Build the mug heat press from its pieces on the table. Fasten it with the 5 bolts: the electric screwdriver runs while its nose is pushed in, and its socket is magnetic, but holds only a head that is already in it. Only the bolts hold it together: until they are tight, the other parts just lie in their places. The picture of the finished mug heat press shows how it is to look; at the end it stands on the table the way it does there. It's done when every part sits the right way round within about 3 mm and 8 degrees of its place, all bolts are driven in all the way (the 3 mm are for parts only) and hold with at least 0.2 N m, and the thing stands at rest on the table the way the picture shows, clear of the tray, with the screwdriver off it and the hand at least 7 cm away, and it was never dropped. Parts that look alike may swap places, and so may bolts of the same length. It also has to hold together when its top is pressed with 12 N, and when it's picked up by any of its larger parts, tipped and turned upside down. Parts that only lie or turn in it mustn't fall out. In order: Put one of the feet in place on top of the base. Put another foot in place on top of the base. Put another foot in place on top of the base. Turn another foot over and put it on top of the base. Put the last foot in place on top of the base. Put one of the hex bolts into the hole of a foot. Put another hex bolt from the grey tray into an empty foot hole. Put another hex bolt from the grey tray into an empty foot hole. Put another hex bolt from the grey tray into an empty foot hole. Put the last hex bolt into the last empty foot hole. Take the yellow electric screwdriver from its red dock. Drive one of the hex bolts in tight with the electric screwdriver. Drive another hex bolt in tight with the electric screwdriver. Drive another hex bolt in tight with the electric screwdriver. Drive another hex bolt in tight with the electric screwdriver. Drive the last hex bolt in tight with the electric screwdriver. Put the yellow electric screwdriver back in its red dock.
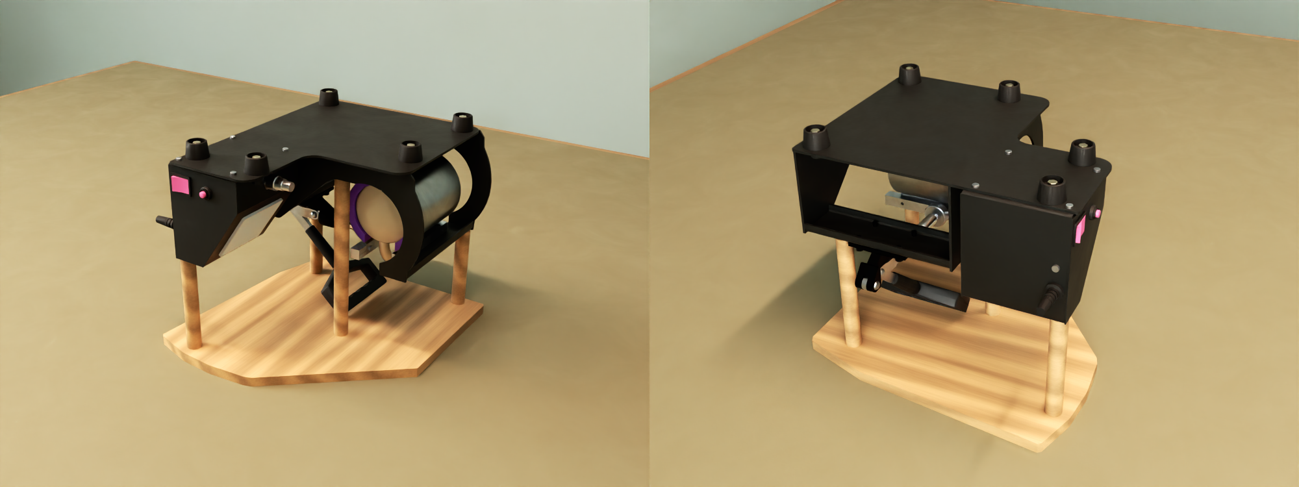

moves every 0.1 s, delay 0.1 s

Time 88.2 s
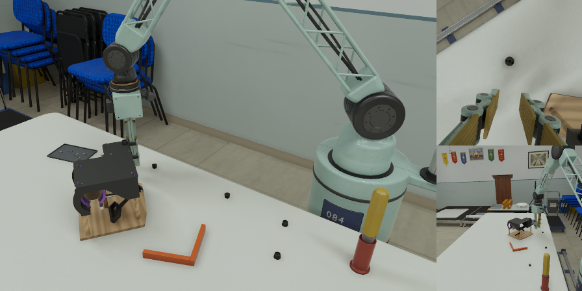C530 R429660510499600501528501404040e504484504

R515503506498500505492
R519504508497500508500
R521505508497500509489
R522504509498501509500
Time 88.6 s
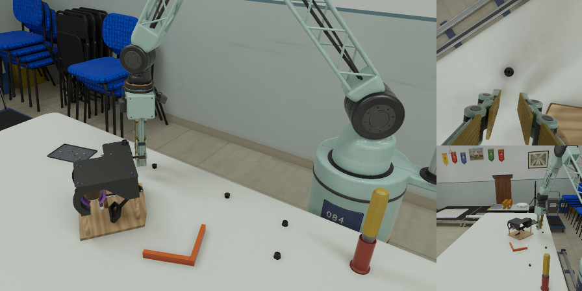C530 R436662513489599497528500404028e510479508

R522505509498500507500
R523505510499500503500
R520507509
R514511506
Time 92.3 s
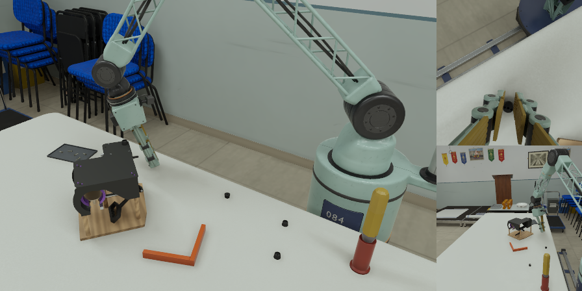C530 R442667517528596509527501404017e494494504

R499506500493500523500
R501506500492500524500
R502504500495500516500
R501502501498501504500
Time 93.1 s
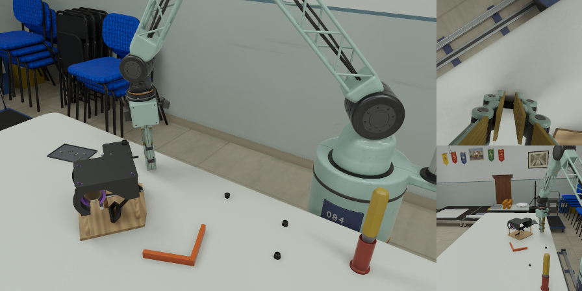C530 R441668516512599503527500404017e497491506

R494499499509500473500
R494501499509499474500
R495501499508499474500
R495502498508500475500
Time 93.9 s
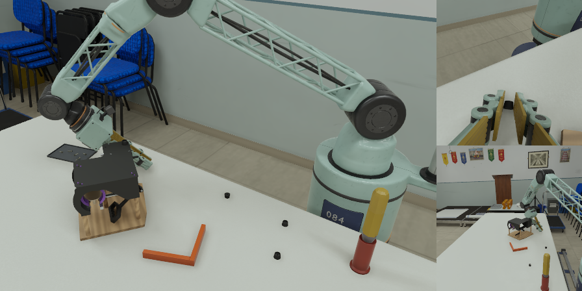C530 R435667515572566521527501404018e463539496

R497504499506499480505
R499504499504499487500
R501503499501500495517
hold
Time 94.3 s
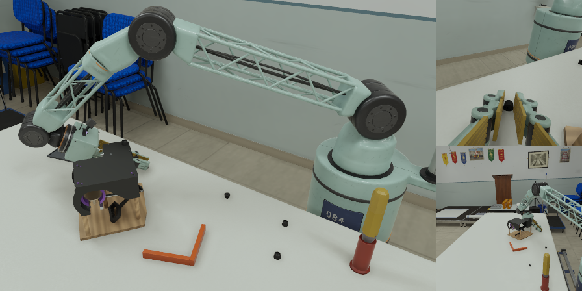C530 R434668514585547525528501404017e456558494

hold
hold
R500499500
hold
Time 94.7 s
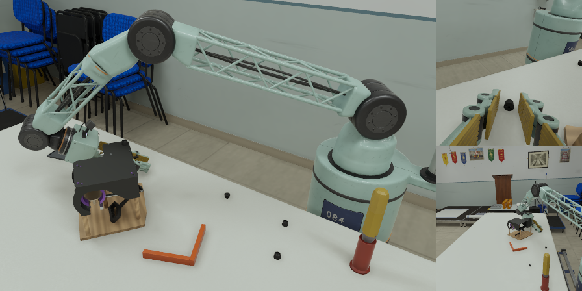C530 R434669514585547525528501404034e456557494

R500499500500500502500
R500498500498500507500
R501497501496500512500
R501497501495500518500
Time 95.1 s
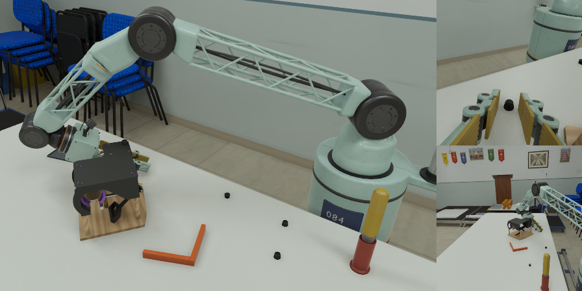C530 R434668514582552524528501404034e459549495

R501498500494500522500
R501496500493500525500
R500497501493500526500
R500497501493500526500
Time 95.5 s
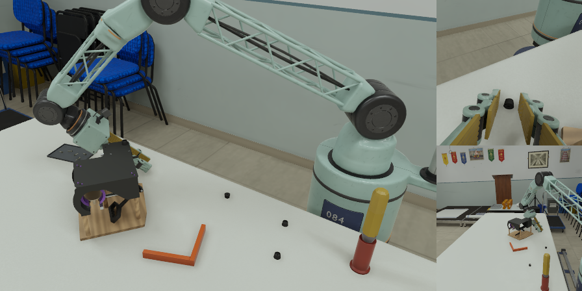C530 R435668515563575519528501404034e472522498

R500498500492501528500
R501499500491501529500
R501499500491500528500
R500501500492500527500
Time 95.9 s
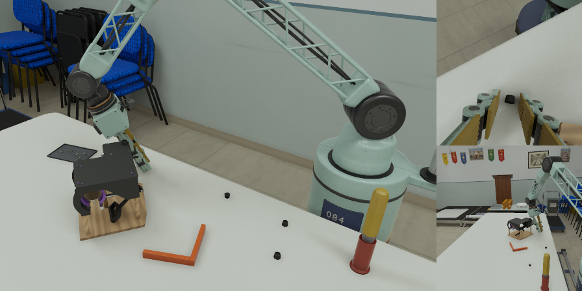C530 R436668515531595510527501404034e490498503

R500500500493500523500
R501500501494500518500
R500501501496500511500
R500500501
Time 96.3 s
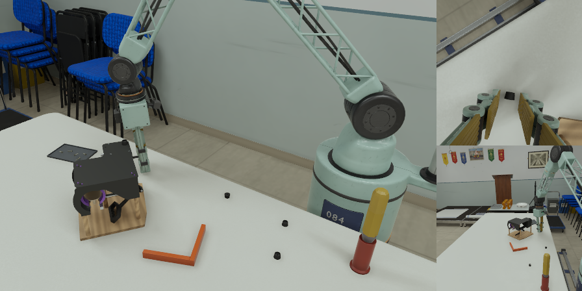C530 R436669515502600501528501404034e502487507

hold
hold
hold
hold
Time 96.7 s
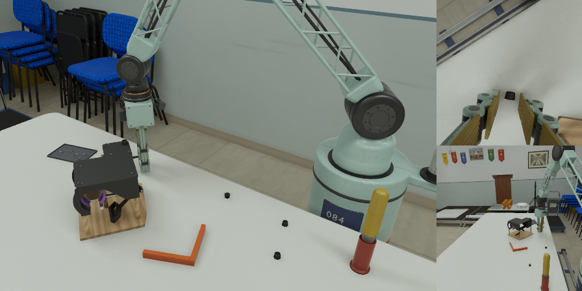C530 R436669515500600500527500404034e502487507

hold
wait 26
R500500500500500500504
hold
R500498500
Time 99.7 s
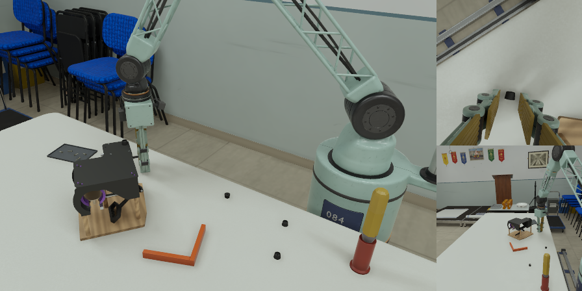C530 R436669515500600500528500404039e502487507

R500493500
R500486500
R499481500
R500480500
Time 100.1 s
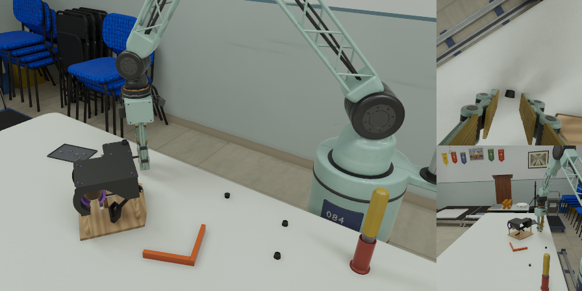C530 R436664515499600500527500404038e505484507

R500484500
R500490500
hold
hold
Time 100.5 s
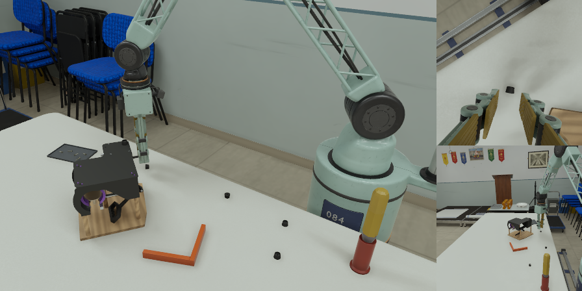C530 R436659515500600500527500404038e508481507

hold
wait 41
R501499500500500500503
R503499501500501500503
R505499501500501500503
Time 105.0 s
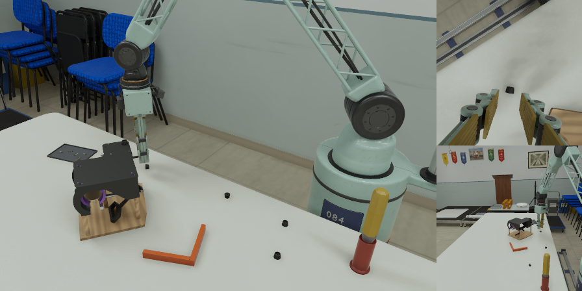C530 R436659515500600500527500404040e508481507

R505503501500501500495
R504506501500501500500
R502505501500501500500
R501501500
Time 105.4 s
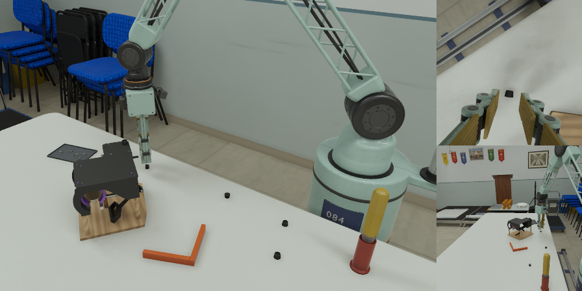C530 R438660515500600500526500403037e508481507

hold
hold
hold
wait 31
R500504500500500500492
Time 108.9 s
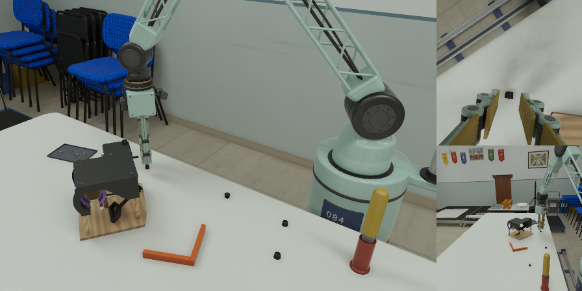C530 R438660515500600500525500403037e508481507

R500513500500501500500
R500520500
R500520500
R500515500
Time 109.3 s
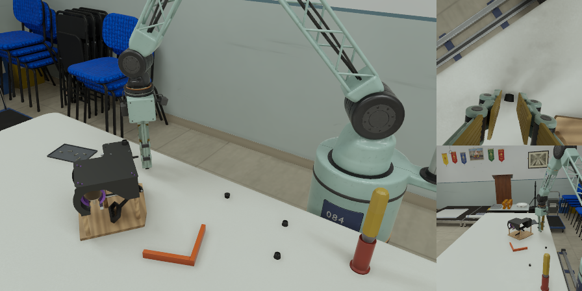C530 R438667515500600500525500403029e504485508

R500508500
hold
hold
R500500500500500500481
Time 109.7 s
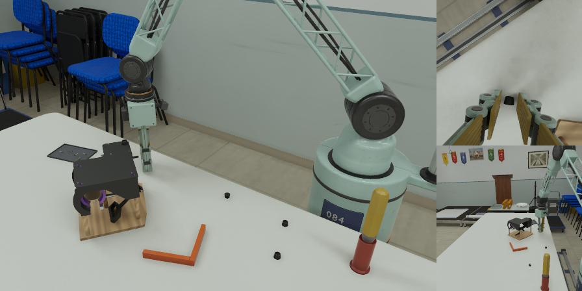C530 R438669515500600500525500403029e503486508

hold
hold
hold
hold
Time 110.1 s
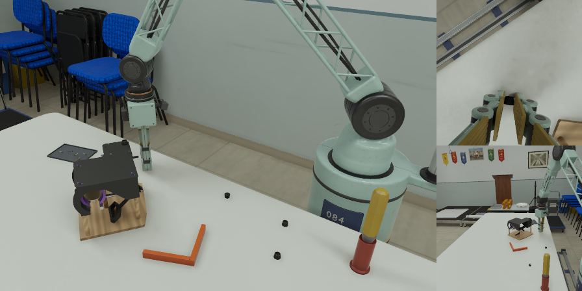C530 R438669515500600500525500403016e503486508

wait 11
R500497500500501500500
R500491500500504500500
R500486500500509500500
R500486500500516500500
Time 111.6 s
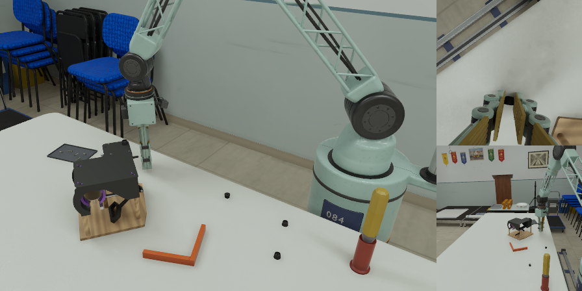C530 R438665515499600500518500402016e505484508

R500491500500522500500
R500496500500526499500
R500501500500527499500
R500506500500527500500
